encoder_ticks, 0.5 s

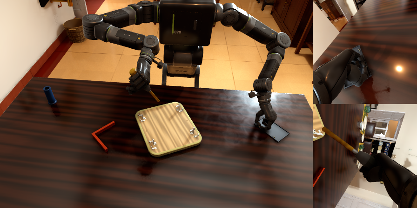R joints 98 44 -98 118 26 -87 29, 545 -221 302, 47 -69 -55, 85 53 5, 0, tips 16 52 119, 25 51 126, 5 39 119, -10 38 73, -22 36 70. L joints 3 65 -27 106 23 -51 88, 423 418 -2, 15 -21 -97, -77 -63 2, 0, tips 18 -39 106, 19 -54 107, 6 -44 70, -9 -41 62, -21 -39 56. Torso joints 303. Base. Camera 1299 -29 943, -73 -8 -68, -10 99 -1
3161,2544,933,3394,2347,1055,2374,0,16,52,119,25,51,126,5,39,119,-10,38,73,-22,36,70,2077,2791,1742,3252,2309,1464,3046,0,18,-39,106,19,-54,107,6,-44,70,-9,-41,62,-21,-39,56,303,0,0,2048

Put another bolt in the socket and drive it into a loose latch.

3161,2546,936,3394,2352,1058,2375,0,27,69,109,18,30,116,5,38,118,-10,40,66,-21,39,60,2078,2811,1752,3273,2330,1450,3047,0,18,-42,105,19,-51,106,6,-45,65,-10,-41,58,-21,-40,53,303,0,0,2048
